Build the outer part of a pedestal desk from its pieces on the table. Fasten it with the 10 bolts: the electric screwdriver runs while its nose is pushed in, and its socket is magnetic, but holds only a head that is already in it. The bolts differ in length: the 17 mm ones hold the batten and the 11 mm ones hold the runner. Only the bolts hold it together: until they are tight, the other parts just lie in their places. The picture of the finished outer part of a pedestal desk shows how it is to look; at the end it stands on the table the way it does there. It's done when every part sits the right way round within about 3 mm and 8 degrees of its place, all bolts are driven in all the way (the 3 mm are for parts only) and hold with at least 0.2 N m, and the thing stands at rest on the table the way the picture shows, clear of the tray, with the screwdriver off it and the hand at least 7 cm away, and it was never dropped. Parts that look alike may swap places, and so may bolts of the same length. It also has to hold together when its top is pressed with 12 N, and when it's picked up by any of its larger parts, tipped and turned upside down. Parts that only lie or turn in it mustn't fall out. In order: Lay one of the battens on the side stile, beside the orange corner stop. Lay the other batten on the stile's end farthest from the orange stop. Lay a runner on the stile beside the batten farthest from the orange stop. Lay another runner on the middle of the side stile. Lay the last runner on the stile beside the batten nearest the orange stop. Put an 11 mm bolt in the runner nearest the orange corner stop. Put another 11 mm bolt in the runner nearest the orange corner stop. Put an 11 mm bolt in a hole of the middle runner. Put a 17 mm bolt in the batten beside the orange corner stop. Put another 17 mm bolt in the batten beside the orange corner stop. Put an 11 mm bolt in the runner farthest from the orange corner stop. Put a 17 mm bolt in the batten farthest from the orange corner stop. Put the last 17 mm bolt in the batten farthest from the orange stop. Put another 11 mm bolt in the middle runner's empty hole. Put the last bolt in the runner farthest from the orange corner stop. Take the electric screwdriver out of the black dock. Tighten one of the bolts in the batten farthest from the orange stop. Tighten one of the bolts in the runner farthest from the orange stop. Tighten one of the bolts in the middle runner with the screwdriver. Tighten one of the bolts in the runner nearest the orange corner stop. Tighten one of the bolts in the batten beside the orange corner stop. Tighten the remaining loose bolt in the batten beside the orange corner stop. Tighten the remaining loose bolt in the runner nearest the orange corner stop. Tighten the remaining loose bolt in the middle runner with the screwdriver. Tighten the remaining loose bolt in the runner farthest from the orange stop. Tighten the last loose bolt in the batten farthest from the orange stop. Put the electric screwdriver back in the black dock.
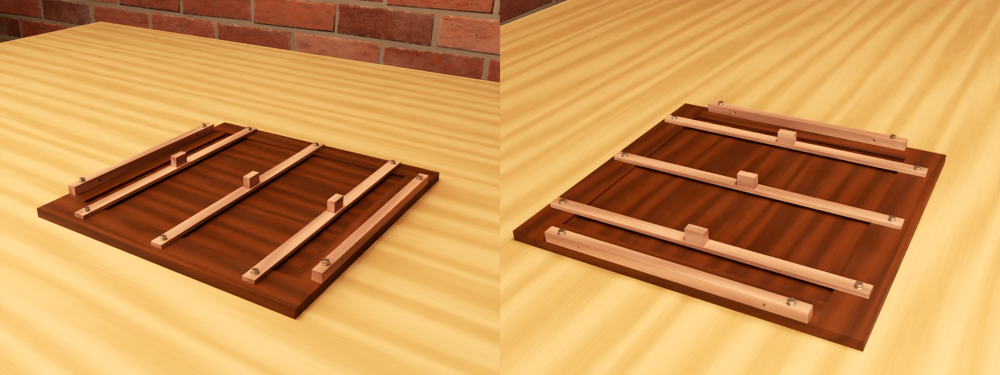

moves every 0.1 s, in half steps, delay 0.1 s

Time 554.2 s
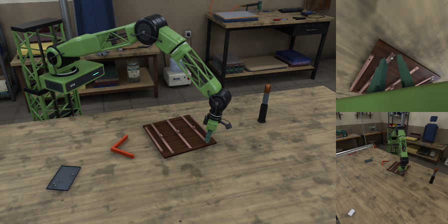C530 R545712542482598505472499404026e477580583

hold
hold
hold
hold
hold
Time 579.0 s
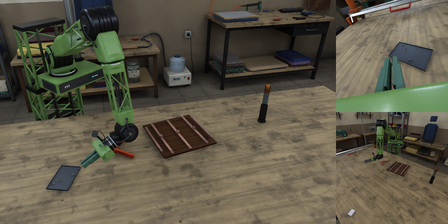C530 R402698475424541449445500583006e428562536

R549502529508502488500
R571506539510502484500
R586506547511502479500
R593506551513504475500
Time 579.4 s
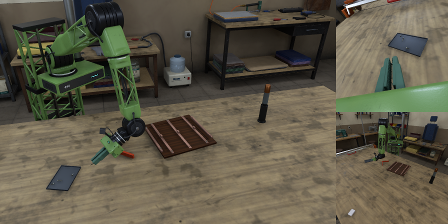C530 R414700482428550452445501584006e432559541

R594506553514504474500
R597508553514502477500
R597506550514502477500
R597504550514502474500
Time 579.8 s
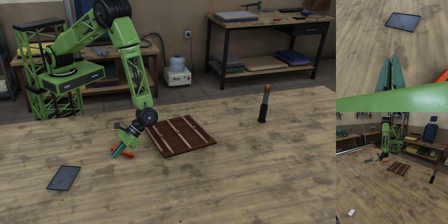C530 R434701493437566459448502585006e439554552

R597504550514504474500
R599506552514504477500
R599506552514502477500
R597504550514502474500
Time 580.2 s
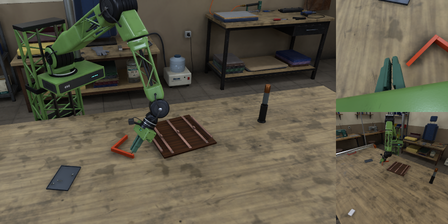C530 R455702504449580468450503587006e444550560

R599504552514502474500
R599506552514502474500
R600506553514504474500
R600502553514504474500
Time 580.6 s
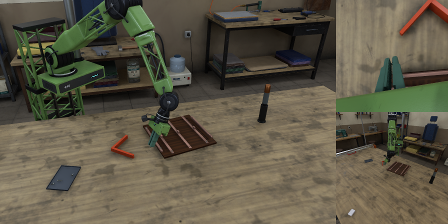C530 R476703515464590477452503588006e449548568

R600502553514502477500
R600502553514502477500
R599502552514502474500
R599500552514502474500
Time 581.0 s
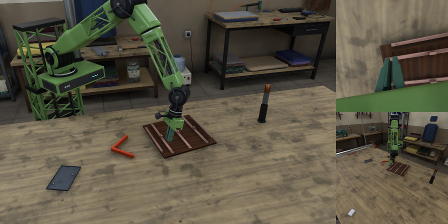C530 R498703526480597487455503589006e454548574

R597500553514504474500
R600502553513504475500
R600502553513502475500
R602502552514502474500
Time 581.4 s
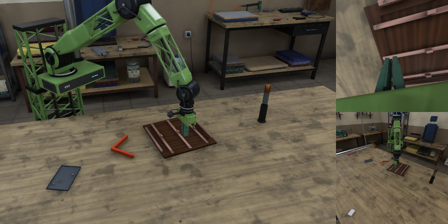C530 R519703538497600496457502590006e458550579

R600500550514502474500
R600500550516502476500
R595502550514502477500
R585506542511502479500
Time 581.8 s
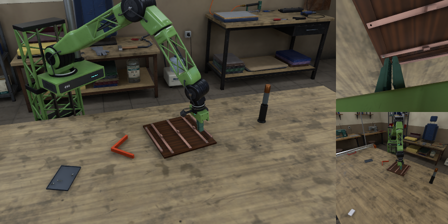C530 R541703549514599506459500591006e463554583

R564512534508502482500
R540520521506502489500
R518520508
R505512503
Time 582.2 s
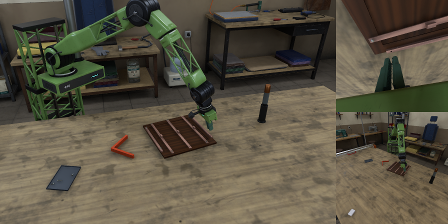C530 R553706555524596511460499592006e468559585

R500506500500500497500
R500504500
hold
hold
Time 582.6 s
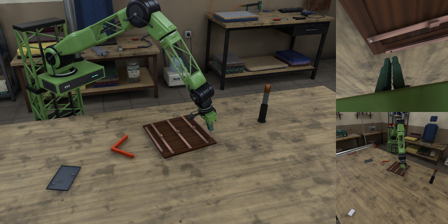C530 R553707555525596511460500592006e468560585

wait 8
R499502498
R499504498
R497506500
R497508500
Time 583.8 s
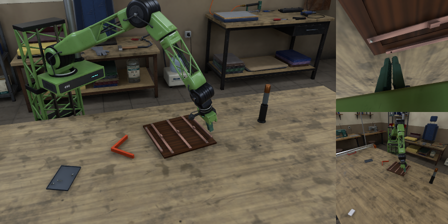C530 R553708555525596511460500592006e468561585

R497510497
R497512497
R496512498
R497510500
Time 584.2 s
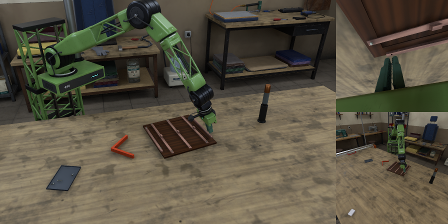C530 R552710555525596511460500592006e469562584

R499508498
R499508498
R499506498
R500506500
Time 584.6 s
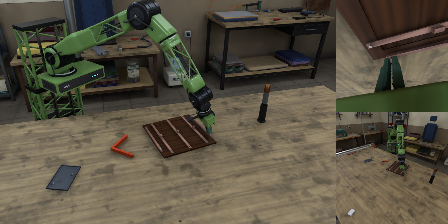C530 R552712554525596511460500592006e469563584

R500504500
R500506500501500502500
R499506498
R500506500504500502500
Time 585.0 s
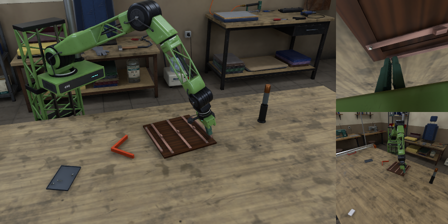C530 R552713554525596512460499592006e469564583

R500506500505500503500
R500508500505500503500
R500510500507500502500
R500508500
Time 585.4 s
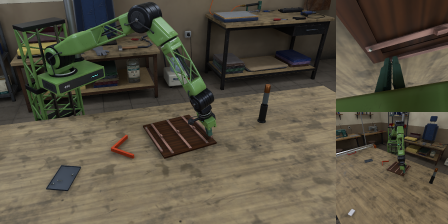C530 R552715554523596514460496592006e470566582

R500506500503500500500
R500500500500500500500
hold
hold
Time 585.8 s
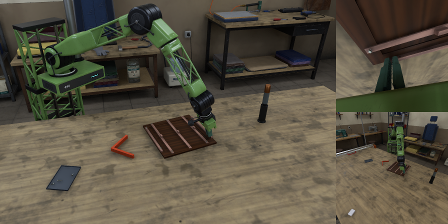C530 R552715554523596517460493592006e470568581

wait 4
R500500500498500501515
R498500501498500501511
hold
R500500500
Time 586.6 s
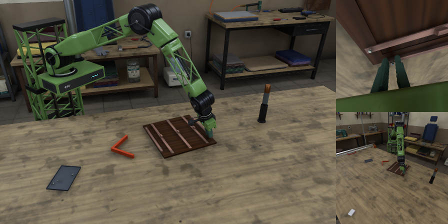C530 R552715554523596516460494592017e470567582

hold
R500500500500500503500
R500500500497500505500
R501502502494500508500
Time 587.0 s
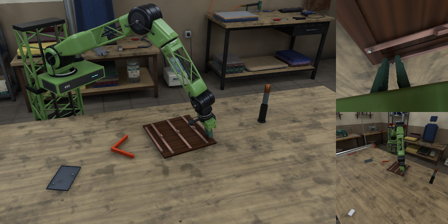C530 R552715554521596516461494592017e470567582

R501502502492500512500
R500500500491500514500
R502500499488500516500
R501500502486500518500
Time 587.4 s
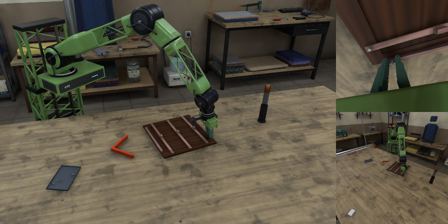C530 R552715554513599510461496592017e472568585

R504502502488506516500
R500500500491522514500
R500500500492540512500
R501500502497560508500
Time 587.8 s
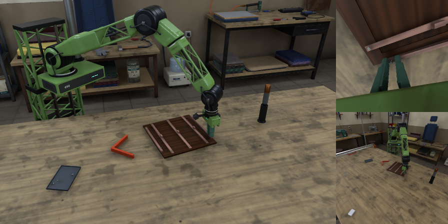C530 R552716554502600502471499596017e476570589

R501500502498576504500
R499500498498582501500
R500500500500582500500
R500500500502580499500
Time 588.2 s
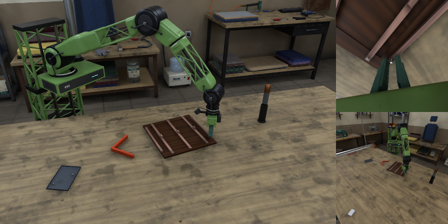C530 R552715555499600500526500597017e477571591

R499500498502580499500
R500500500500582500500
R500500500500582500500
R500500500500582500500
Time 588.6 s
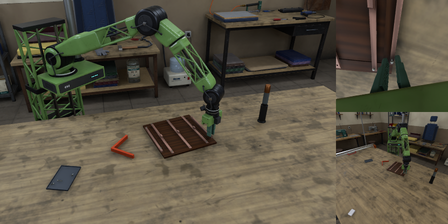C530 R552715554500600500576500565017e477571591

R500500500500582500500
R500502500500580500500
R500502500500580500500
R500500500502582499500
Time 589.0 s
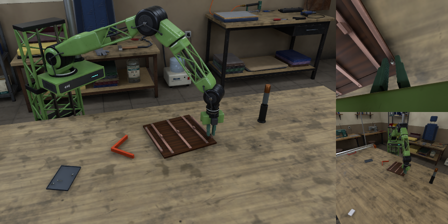C530 R552716555500600500599500511017e477572591

R500500500502582499500
R500498500500580500500
R500498500500580500500
R500500500500582500500
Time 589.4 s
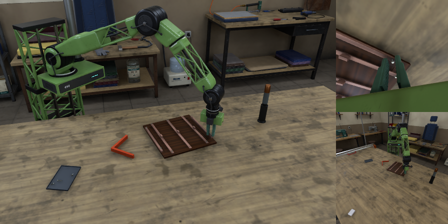C530 R552715555500600500588500452017e477572590

R500502500500578500500
R501502502500570500500
R500500500500554500500
R500498500500536500500
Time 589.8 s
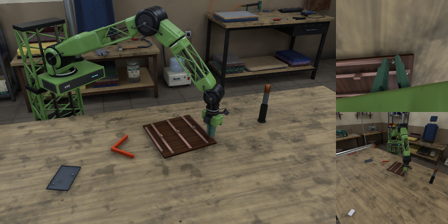C530 R552716555500600500550500414017e477572591

R500500500500518500500
R500500500500506500483
hold
hold
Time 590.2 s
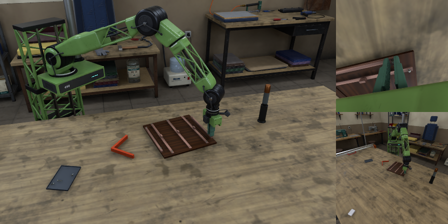C530 R552716555500600500539500408007e477572591

hold
R500500500500498500500
R500500500500490500500
R500500500500478500500
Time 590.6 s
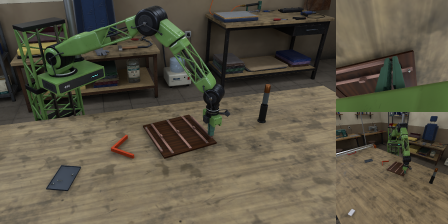C530 R552715555500600500541500409006e477572591

R500500500502458499500
R500500500502438499500
R500500500500424500500
R500502500500418500500
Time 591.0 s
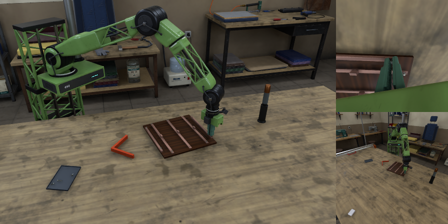C530 R552715555501600501570500429006e477571590

R500502500500416500500
R500500500500416500500
R502500499500416500500
R500500500500416500500
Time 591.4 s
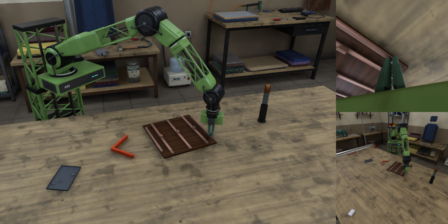C530 R552716555500600501599500483006e477572590

R500500500500416500500
R500500500500416500500
R500500500500416500500
R500500500500416500500
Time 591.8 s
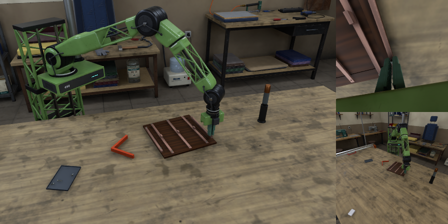C530 R552715555499600502590500544006e477572590

R500500500500416500500
R500500500500416500500
R500500500500416500500
R500500500500416500500
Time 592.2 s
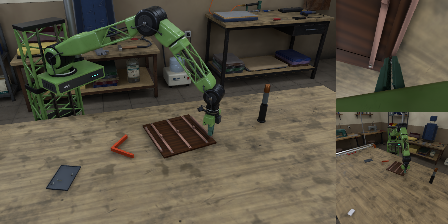C530 R552715555499600501547500588006e477572590

R500502500500416500500
R500500500500416500500
R500500500500416500500
R500500500500416500500
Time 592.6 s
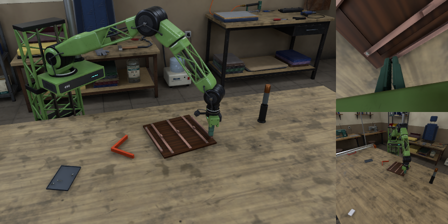C530 R552716555498600500486499599006e477572590

R500500500499416498500
R500500500499416498500
R500500500498416501500
R500502500498416501500
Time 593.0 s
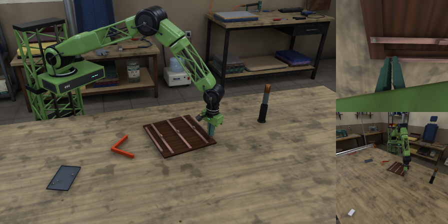C530 R552715555499600499431500572006e477572591

R500502500500416500500
R500500500500416500500
R500500500500416500500
R500500500500416500500
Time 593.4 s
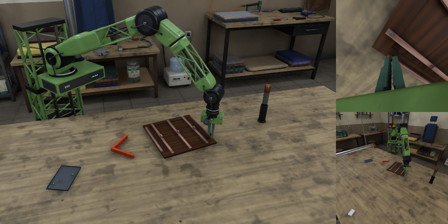C530 R552715555499600498402500518006e477571591

R500500500500418500500
R500500500500418500500
R500500500500418500500
R500500500500420500500
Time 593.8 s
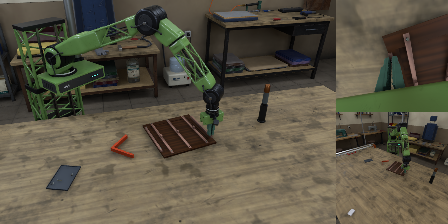C530 R552715555500600499409500458006e477571591

R500500500500432500500
R500500500500452500500
R500502500500470500500
hold
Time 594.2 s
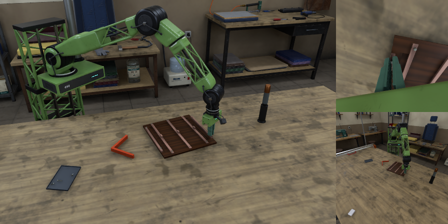C530 R552716555501600499436500423006e477571591

R500502500
R500502500500500500500
R501502502
hold
R500502503
R498502501
hold
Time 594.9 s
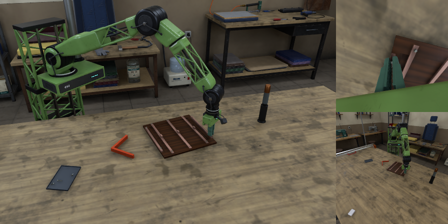C530 R552716555501600499439500421006e477571591

R497502500
hold
hold
hold
